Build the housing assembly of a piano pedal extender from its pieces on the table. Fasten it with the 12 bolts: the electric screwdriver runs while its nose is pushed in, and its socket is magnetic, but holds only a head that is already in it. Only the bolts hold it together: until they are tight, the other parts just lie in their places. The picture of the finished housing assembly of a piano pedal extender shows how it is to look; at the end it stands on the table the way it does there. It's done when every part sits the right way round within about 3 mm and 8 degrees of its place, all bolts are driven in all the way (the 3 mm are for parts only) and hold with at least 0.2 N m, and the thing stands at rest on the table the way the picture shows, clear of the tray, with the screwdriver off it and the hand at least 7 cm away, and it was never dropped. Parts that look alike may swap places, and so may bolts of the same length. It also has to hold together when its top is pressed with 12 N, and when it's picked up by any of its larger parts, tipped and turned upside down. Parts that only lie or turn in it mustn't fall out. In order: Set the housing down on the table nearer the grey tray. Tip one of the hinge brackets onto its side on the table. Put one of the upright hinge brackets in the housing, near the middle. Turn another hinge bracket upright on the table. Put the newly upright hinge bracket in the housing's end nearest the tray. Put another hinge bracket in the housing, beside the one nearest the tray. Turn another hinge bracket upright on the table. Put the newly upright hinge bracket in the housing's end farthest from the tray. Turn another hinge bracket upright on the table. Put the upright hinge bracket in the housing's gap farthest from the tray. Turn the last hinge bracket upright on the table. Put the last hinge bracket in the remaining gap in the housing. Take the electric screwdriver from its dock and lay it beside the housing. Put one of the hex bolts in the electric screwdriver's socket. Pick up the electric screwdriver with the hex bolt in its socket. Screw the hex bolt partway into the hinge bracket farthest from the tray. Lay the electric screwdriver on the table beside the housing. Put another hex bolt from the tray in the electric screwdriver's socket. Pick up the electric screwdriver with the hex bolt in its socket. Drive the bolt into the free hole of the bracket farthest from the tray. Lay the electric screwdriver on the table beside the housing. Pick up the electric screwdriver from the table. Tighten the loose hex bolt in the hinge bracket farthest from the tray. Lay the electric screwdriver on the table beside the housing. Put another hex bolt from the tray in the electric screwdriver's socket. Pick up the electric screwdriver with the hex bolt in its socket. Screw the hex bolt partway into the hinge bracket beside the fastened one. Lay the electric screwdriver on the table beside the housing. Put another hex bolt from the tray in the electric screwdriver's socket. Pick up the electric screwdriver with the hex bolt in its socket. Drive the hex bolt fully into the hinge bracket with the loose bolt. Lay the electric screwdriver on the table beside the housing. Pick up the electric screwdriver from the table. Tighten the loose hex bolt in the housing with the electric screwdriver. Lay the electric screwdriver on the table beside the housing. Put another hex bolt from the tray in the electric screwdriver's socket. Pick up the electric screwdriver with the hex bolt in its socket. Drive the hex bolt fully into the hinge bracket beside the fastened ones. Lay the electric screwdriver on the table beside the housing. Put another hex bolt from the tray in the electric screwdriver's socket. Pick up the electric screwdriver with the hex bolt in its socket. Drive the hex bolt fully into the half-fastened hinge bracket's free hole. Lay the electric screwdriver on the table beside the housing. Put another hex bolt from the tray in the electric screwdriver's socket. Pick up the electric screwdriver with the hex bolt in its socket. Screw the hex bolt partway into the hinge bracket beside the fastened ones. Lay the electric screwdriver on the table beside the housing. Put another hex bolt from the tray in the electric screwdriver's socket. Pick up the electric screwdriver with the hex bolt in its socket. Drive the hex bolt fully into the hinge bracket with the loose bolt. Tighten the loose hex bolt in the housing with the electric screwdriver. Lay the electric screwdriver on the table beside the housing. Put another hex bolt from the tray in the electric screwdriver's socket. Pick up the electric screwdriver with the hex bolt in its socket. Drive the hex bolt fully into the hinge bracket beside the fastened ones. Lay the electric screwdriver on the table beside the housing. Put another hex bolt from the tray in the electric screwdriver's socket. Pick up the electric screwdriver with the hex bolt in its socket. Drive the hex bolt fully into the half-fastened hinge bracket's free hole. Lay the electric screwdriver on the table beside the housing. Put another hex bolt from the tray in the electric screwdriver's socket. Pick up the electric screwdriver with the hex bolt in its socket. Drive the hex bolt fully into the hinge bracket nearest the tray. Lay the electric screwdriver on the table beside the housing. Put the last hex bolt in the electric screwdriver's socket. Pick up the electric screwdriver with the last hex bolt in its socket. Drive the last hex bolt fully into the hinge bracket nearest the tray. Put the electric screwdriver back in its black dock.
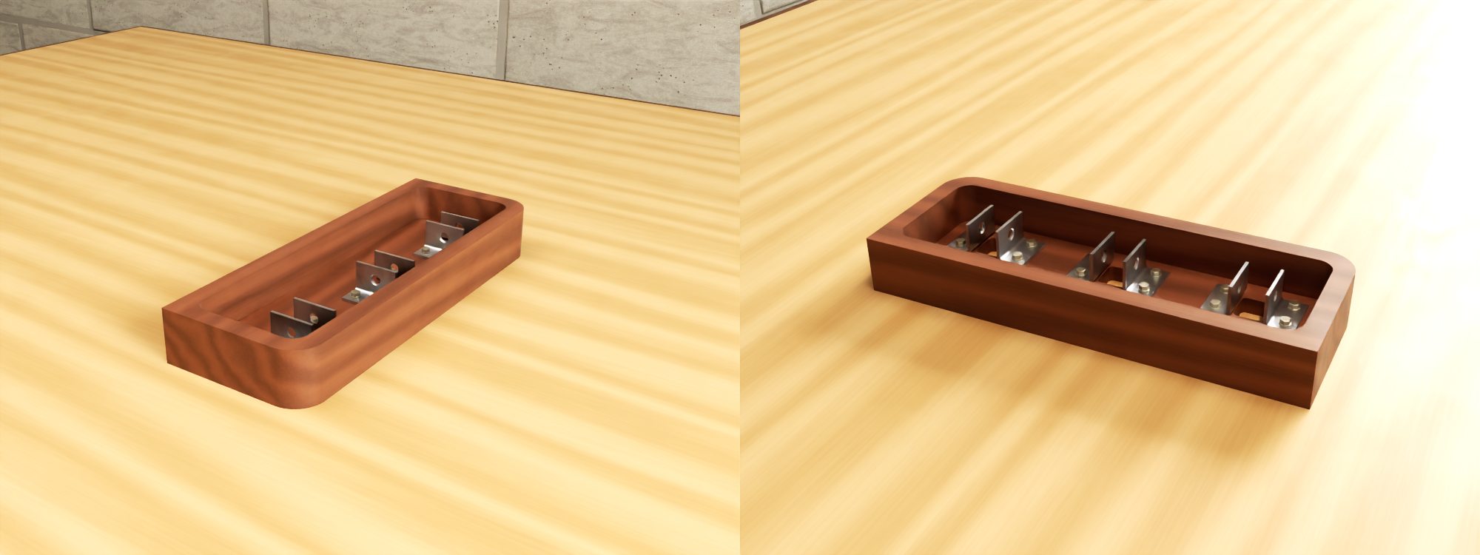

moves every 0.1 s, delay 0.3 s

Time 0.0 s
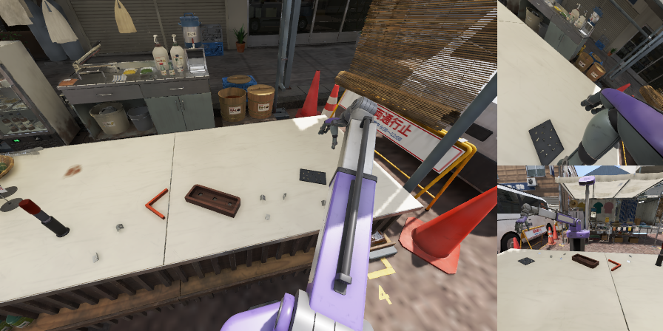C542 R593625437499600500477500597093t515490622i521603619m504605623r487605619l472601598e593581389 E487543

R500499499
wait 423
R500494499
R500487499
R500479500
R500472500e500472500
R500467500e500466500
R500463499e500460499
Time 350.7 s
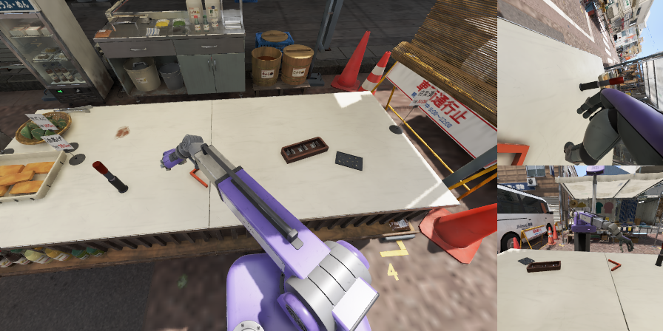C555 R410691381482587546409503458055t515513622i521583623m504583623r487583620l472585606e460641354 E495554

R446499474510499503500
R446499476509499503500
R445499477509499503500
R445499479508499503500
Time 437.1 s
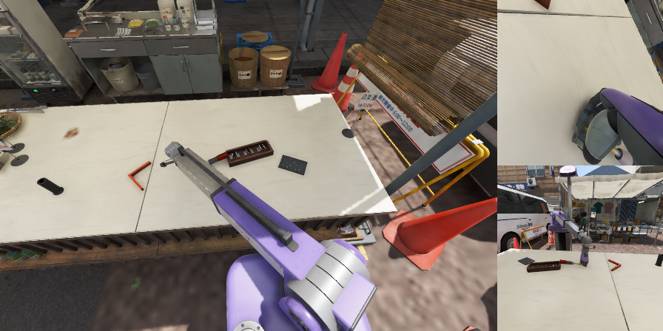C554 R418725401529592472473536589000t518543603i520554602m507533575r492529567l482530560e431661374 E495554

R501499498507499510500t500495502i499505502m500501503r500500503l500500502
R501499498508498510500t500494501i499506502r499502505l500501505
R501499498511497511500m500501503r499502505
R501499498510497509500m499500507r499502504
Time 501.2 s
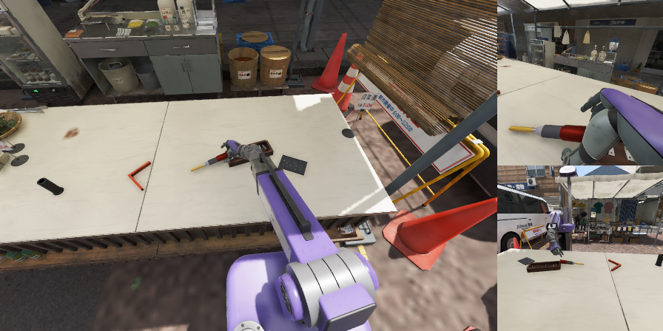C554 R468698412443582506482481596043t515506620i515590621m506536587r491531578l481532571e510657362 E495554

R535497496495530494500t502510494i502490494
R537497497494532494500t501510496i501490498
R539498498493534494500t501510498i501490499
R540499498492536495500t500511499i501490499
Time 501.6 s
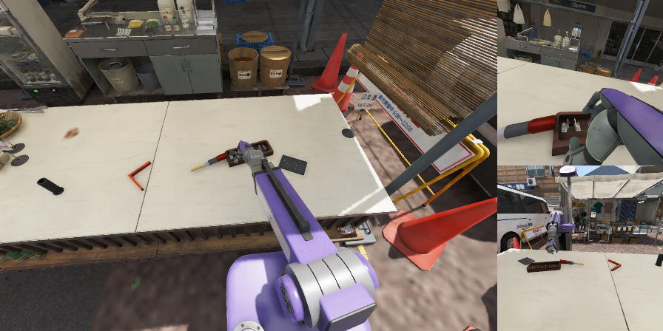C554 R484697411455587520519487597024t516518606i516577606m506536587r491531578l481532571e511651351 E495554

R540500499492538496500t500509500i501490499
R540500499491538497500t500506500i500496500
R539501500490538498500i500498500
R539501500490538499500t501497499i501496498m500500499r500500499l501500499
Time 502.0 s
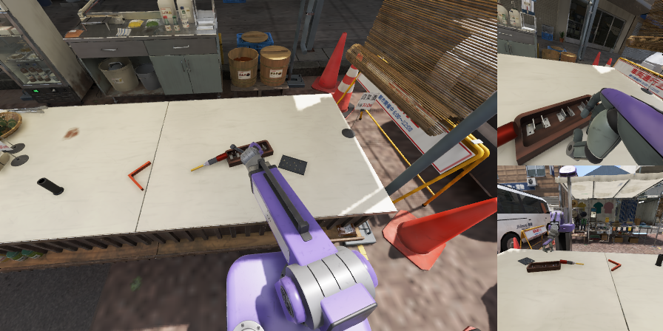C554 R499697410472592528559494581006t517530604i518565605m506536587r491531578l481532571e508647349 E495554

R539503500490538500500t501504496i502489494m500498496r500499496l501500497
R539506500490537501500t502512493i504483490m500498496l502499496
R539507500490537503500t501514493i503487492m500498496r500499496l502500496
R540506500491538504500t499499502i498508505m500501503r500501503l500501502
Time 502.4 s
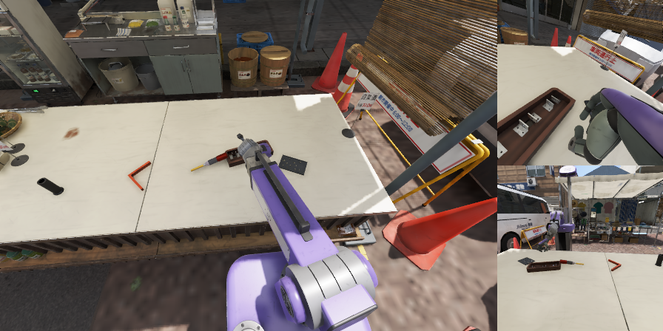C554 R514697410486595527590501544000t518533603i519560604m507536586r491531578l481532570e505645357 E495554

R541507499491538505500i498510506m500501503r500501503l500501502
R543509499492537506500t499496503
R545512499493537507500m500501502l500501502
R546514499494537508500t500499502
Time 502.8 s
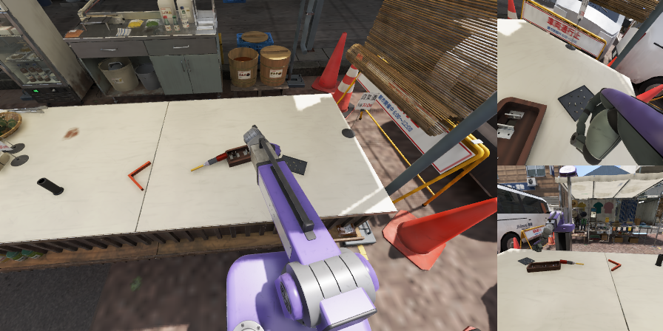C554 R528700410493598520600508497000t518539601i520554601m507535584r491531576l482532567e509644371 E495554

R549518499495537509500t500499501
R550521499496536509500
R545525498498531507500
R536528498499525506500
